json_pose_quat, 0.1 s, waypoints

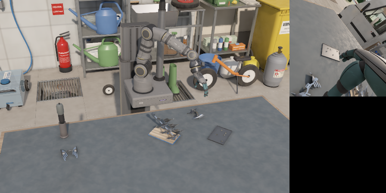R 410 266 935, 0 0 -100, 99 16 0, 81, tips 13 -18 100, 18 96 100, 3 97 101. Base. Camera 1838 -484 1843, -82 23 -52, 26 96 1
{"arm": {"position": [0.410, 0.266, 0.935], "rotation": [0.002, 0.647, 0.763, -0.001], "gripper": 0.081, "thumb": [0.013, -0.018, 0.100], "index": [0.018, 0.096, 0.100], "middle": [0.003, 0.097, 0.101]}, "base": [0.000, 0.000, 0.000]}

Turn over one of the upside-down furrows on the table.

{"arm": {"position": [0.410, 0.267, 0.855], "rotation": [0.002, 0.647, 0.763, 0.000], "thumb": [0.013, -0.017, 0.100], "index": [0.018, 0.097, 0.100]}, "base": [-0.001, 0.000, 0.000]}
